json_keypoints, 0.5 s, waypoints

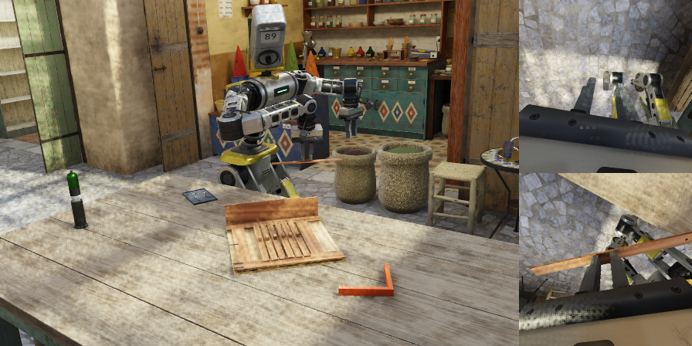R 329 -196 155, -12 17 -98, -82 -57 0, 17. L 333 199 151, 1 0 -100, -19 -98 -1, 32. Base. Camera 1210 -1771 677, -55 78 -30, 83 56 -6
{"right": {"points": [343.5, -216.4, 272.0, 344.1, -185.4, 154.6, 313.8, -206.2, 154.7]}, "left": {"points": [331.2, 198.5, 271.0, 328.1, 173.5, 150.8, 337.8, 224.4, 151.2]}, "base": [0.0, 0.0, 0.000]}

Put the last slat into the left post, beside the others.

{"right": {"points": [338.4, -222.3, 272.5, 337.7, -193.3, 155.1, 312.9, -209.9, 155.0]}, "left": {"points": [333.7, 193.0, 272.0, 329.8, 167.9, 151.9, 340.4, 218.6, 152.1]}, "base": [34.3, 0.1, -0.024]}
